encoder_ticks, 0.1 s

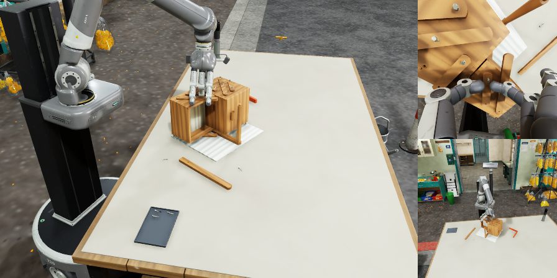R joints -38 17 -7 104 -27 73 79, 499 234 185, 4 -14 -99, 43 -89 14, 10, tips 0 -18 158, 30 113 166, 0 15 160, -30 113 166. Torso joints 643. Base. Camera 1168 -934 855, -40 73 -55, 88 48 0
1610,2242,1966,3231,1743,2874,2947,10,0,-18,158,30,113,166,0,15,160,-30,113,166,643,0,0,2048

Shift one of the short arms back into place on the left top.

1610,2242,1966,3231,1743,2873,2947,0,0,-16,157,30,113,166,0,12,159,-30,113,166,643,0,0,2048
